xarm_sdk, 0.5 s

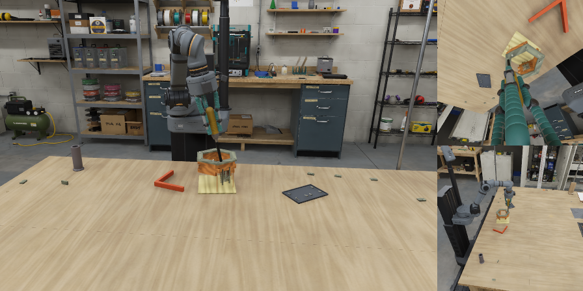R 546 178 260, -6 23 -97, -16 -96 -22, 30. Base. Camera 1678 297 595, -94 -8 -33, -9 100 0
arm.set_servo_cartesian([546.4, 177.6, 260.1, -167.4, 5.2, -8.2])
arm.set_gripper_position(199)
base.move(0.0, 0.0, 0.0)

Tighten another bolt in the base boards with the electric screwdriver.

arm.set_servo_cartesian([553.2, 148.1, 251.5, -156.4, 9.6, -6.7])
arm.set_gripper_position(134)
base.move(0.0, 0.2, 0.0)
